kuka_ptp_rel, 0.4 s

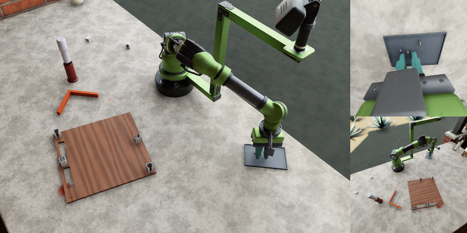R joints -58 59 53 82 -70 76 -134, 1 503 26, 0 0 -100, -79 61 0, 19. Camera 659 857 970, -41 -54 -74, -79 61 0

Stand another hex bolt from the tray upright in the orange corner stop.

PTP_REL {A1 1.16, A2 2.70, A3 2.68, A4 0.10, A5 -4.26, A6 1.07, A7 1.49}
GRIP(12.9)
